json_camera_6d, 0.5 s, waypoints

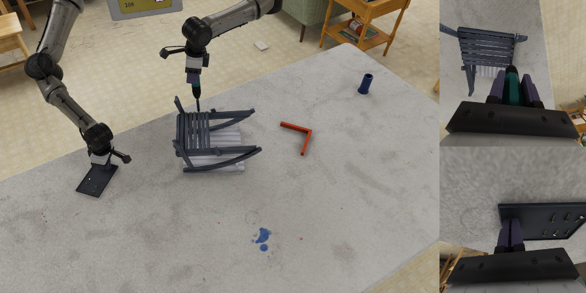R -440 72 1311, -13 62 77, -14 76 -64, 2. L -94 -243 1188, -14 63 76, 1 -77 64, 30. Base. Camera 1064, -2 -64 -77
{"right": {"position": [-0.440, 0.072, 1.311], "rotation": [0.981, 0.192, 0.014, -0.140, 0.758, -0.637], "gripper": 0.002}, "left": {"position": [-0.094, -0.243, 1.188], "rotation": [-0.990, -0.096, -0.103, 0.009, -0.772, 0.636], "gripper": 0.030}, "base": [0.000, 0.000, 0.000]}

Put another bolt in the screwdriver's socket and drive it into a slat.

{"right": {"position": [-0.440, 0.073, 1.312], "rotation": [0.981, 0.193, 0.015, -0.140, 0.759, -0.636], "gripper": 0.004}, "left": {"position": [-0.093, -0.242, 1.192], "rotation": [-0.990, -0.095, -0.102, 0.009, -0.772, 0.635], "gripper": 0.000}, "base": [0.000, 0.000, 0.000]}
